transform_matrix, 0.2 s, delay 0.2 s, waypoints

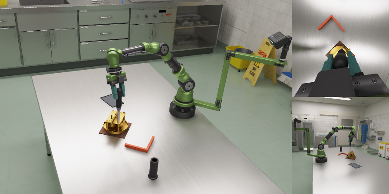R 417 -266 264, 12 25 -96, 89 -46 -1, 38. Camera 1715 333 1079, -82 -28 -50, -36 93 7
matrix: 0.442 0.889 0.121 0.417 0.853 -0.458 0.252 -0.266 0.279 -0.008 -0.960 0.264; gripper: 0.038

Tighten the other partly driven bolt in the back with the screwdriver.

matrix: 0.452 0.884 0.119 0.416 0.849 -0.468 0.248 -0.267 0.275 -0.011 -0.962 0.267; gripper: 0.000
